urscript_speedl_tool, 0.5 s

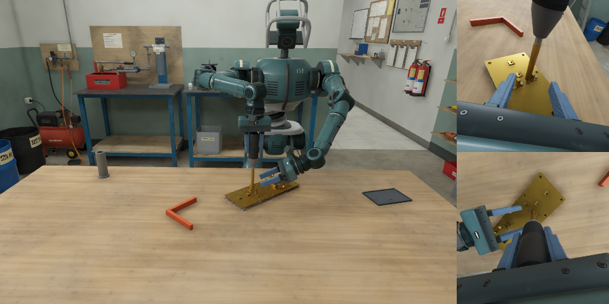R 93 392 1026, 0 100 -1, -100 0 -5, 37. L 135 518 1033, -90 44 3, 4 0 100, 56. Base. Camera 1347, 0 37 93, 100 0 0

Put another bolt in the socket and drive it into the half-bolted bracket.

speedl(in_tool([0.000, -0.002, 0.007, 0.00, 0.00, 0.00]), a=5) # right
rq_move(192) # right
speedl(in_tool([0.000, 0.000, 0.000, 0.00, 0.00, 0.00]), a=5) # left
rq_move(126) # left
set_base([0.000, 0.000, 0.000])
